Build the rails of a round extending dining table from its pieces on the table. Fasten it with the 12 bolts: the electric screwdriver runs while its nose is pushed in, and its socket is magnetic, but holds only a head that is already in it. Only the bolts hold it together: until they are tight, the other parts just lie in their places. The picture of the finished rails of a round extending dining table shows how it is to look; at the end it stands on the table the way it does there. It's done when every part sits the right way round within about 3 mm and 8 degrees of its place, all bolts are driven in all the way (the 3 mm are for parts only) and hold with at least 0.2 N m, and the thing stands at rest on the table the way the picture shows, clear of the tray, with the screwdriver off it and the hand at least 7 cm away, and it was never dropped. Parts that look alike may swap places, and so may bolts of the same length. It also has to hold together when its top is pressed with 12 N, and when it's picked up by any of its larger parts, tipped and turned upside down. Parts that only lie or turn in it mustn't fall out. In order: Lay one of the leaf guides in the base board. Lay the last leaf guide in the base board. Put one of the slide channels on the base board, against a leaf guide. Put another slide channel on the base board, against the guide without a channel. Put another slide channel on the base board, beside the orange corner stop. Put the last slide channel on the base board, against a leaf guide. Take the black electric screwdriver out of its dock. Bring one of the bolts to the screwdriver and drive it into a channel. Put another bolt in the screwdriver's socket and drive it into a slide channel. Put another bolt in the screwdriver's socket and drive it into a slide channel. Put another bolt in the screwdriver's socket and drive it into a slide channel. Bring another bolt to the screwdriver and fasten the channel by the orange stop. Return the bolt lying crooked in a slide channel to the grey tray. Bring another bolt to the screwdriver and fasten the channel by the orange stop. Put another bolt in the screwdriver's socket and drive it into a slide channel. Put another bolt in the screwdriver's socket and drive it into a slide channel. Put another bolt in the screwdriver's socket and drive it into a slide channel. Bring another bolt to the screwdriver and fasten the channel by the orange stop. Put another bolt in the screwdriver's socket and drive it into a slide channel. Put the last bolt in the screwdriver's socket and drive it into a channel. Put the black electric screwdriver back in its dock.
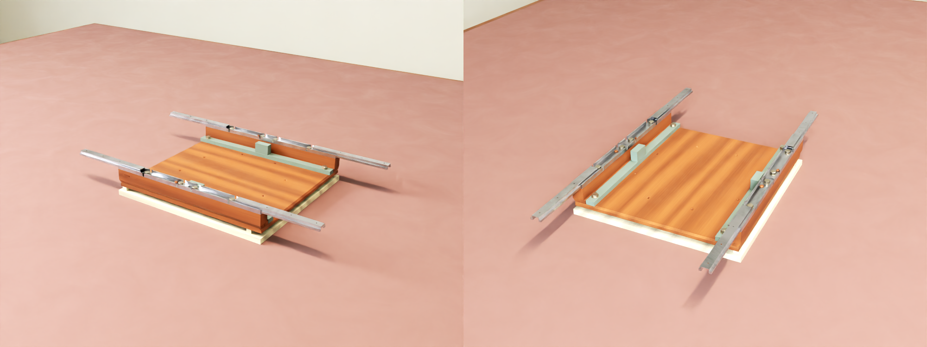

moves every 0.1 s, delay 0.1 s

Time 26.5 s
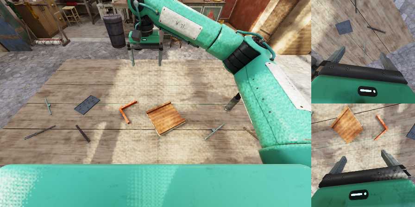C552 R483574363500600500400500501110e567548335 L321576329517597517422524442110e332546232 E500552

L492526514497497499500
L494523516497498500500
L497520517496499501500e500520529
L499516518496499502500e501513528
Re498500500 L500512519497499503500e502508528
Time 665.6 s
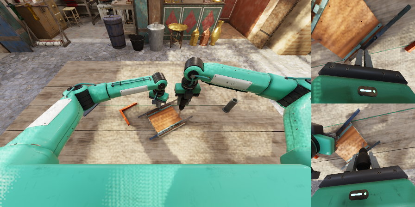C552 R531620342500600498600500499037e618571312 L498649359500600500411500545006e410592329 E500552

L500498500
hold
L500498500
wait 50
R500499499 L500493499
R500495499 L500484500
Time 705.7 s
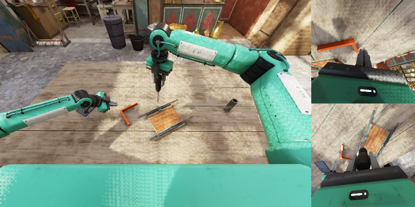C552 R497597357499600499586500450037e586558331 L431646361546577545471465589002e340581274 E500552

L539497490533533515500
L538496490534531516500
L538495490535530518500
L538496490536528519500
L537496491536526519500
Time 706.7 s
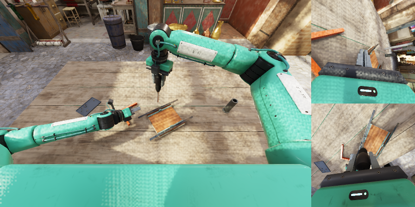C552 R497597357499600499586500450037e586558331 L470643351565540565569433472002e351601280 E500552

L537495493539513522500
L537496496537511520500e524523518
L535496504528508515500
L530496514515504509500
L525496518
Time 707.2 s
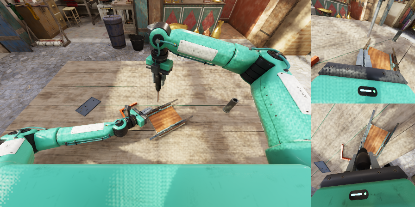C552 R497596357499600499586500450037e586557331 L489640350570520569571495430002e362612287 E500552

L519497516501500501500
L512498511
L507498505
L503498501
hold
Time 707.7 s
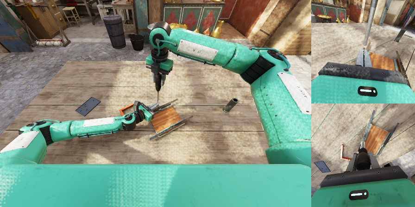C552 R497596357499600499586500450037e586557331 L497639357570519569570500429002e371613296 E500552

hold
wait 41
L500496499
L500493499
L500492499
L500495499
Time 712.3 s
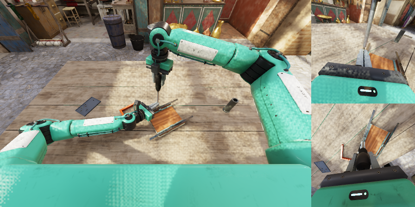C552 R497596357499600499586500450037e586557331 L497637357570519569570500429002e370612296 E500552

L500497499
L500498498501500499500
hold
L501499499
L502499499
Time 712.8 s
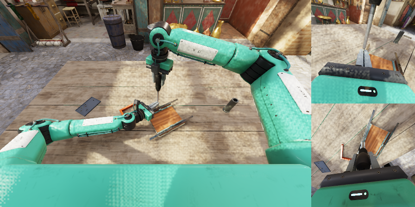C552 R497596357499600498586500450037e586557331 L497636357570518569570500429002e370612296 E500552

L502498500
hold
L500498499
L500498498500500500500
hold
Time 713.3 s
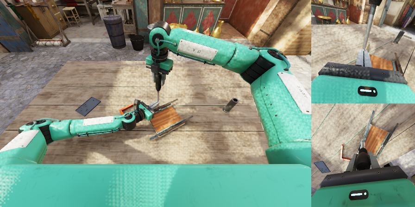C552 R497596357499600499586500450037e585557331 L497636357570518569570500429002e370612296 E500552

hold
hold
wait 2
R500499499501495500500
R500499499501484500500 L500499500
R501499499500476500500
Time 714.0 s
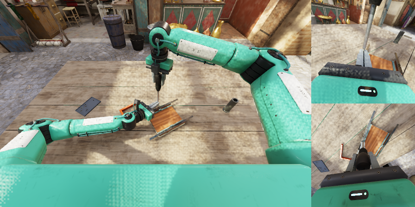C552 R497595357500600499589500455037e585557331 L497636357570518569570500429002e370611296 E500552

R501499499500474501500
R501499499500474500500
R501498498500474500500
R501498498500474500500
R501499498500474500500
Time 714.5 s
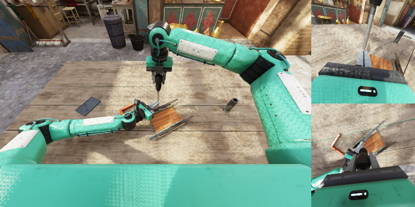C552 R497595357500600499600501506037e585557331 L497636357570518569570500429002e370612296 E500552

R501499499500475500500 L500499499
R501499499500474500500
R501498498500474499500
R500498498500474499500
R500498498500480499500
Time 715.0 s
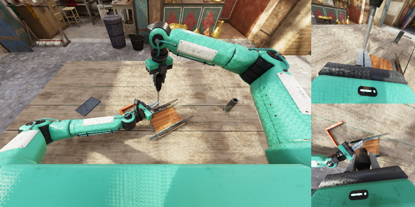C552 R497596357500600499589501546037e585557331 L497636357570518569570500429002e370612296 E500552

R501498499499490499500
R501498499499497500500
hold
hold
hold
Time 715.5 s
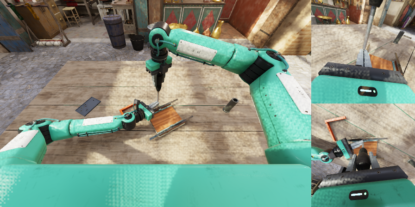C552 R497596357500600499581501558037e585557331 L497636357570518569570500429002e370612296 E500552

hold
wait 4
L500500499500499500515
L500500499500499500509
hold
hold
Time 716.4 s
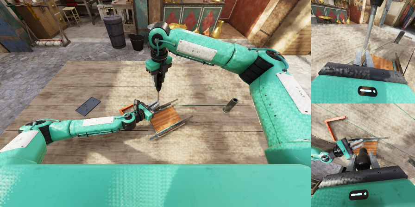C552 R497596357500600498581501558037e585557331 L497636357570518570571500429011e370612296 E500552

R501498499
hold
L500498498
L494497492
L487497485499501501503
L483501484493501507500
R500499498 L483506488486500514493
R501507499 L486511494480500520500
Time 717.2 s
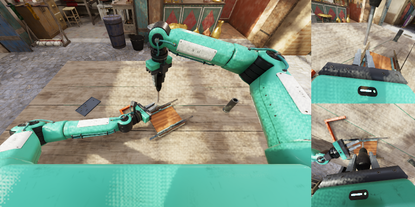C552 R498596357500600498581501558037e585557331 L493636353569523568570500429014e365607295 E500552

R501516500 L489515497478500523486
R501524500 L490516498479500521500
R501528500 L491516498482500518500
R500524500 L494516498489500511500
R500517499 L498516498495500505500
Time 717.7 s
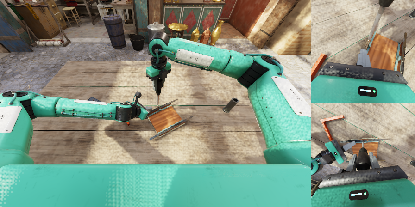C552 R497605357500600498581501558037e585562331 L486644351553566553571500429000e368581312 E500552

R500509499 L500515498
R500503499501500500500 L500511499
hold
R501499499
hold
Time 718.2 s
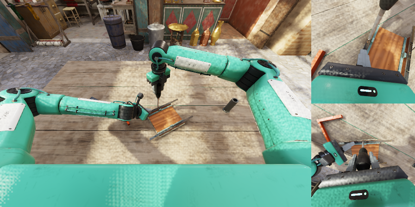C552 R497611358500600499581500558037e586565331 L485649351551570550571500429000e370581314 E500552

hold
hold
hold
hold
hold
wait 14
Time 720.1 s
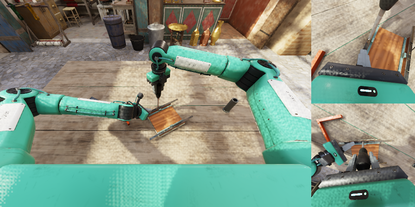C552 R497611358500600499581500558037e586565331 L485649351551570550570500429000e370581314 E500552

hold
hold
hold
hold
hold
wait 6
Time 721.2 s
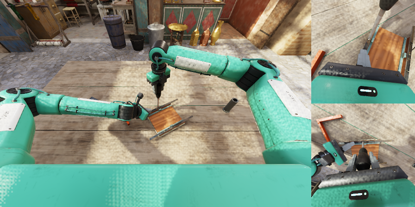C552 R497611358500600499581500558037e586565331 L485649351551570550570500429000e370581314 E500552

hold
hold
hold
hold
hold
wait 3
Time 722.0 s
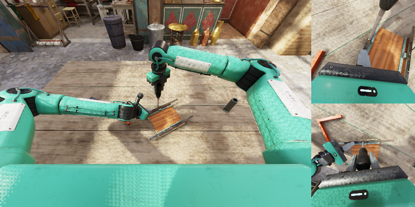C552 R497611358500600499581500558037e586565331 L485649351551570550570500429000e370581314 E500552

hold
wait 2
R500501499
R500503498500500499500
hold
hold
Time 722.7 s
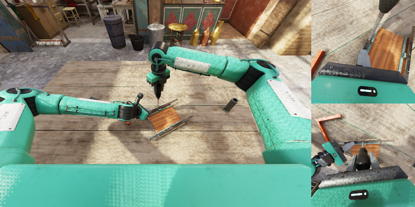C552 R497612357501600499581500558037e585566331 L485649351551570550570500429000e370581314 E500552

R500499499
R500500499
R501501499
hold
R502500499
hold
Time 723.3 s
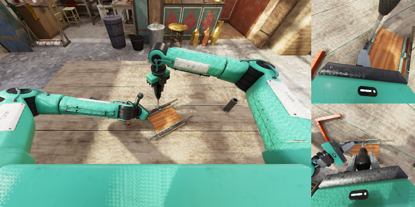C552 R497613357501600499581500558037e585566331 L485649351551570550570500429000e370581314 E500552

R501500500
R501500501
R500500501
R499500501
R499500499
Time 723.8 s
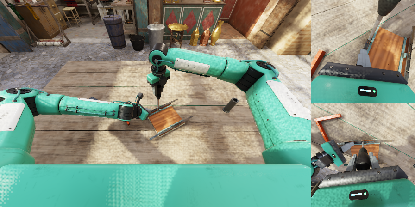C552 R497614358501600499581500558037e585567331 L485649351551570550570500429000e370581314 E500552

R499500498
hold
R500499498
R501500498
R502500498
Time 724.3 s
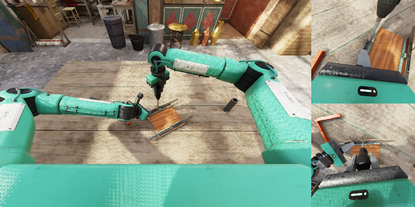C552 R497614357502600499581499558037e585567331 L485649351551570550570500429000e370581314 E500552

R503500499
R502501500
hold
R500501500
hold
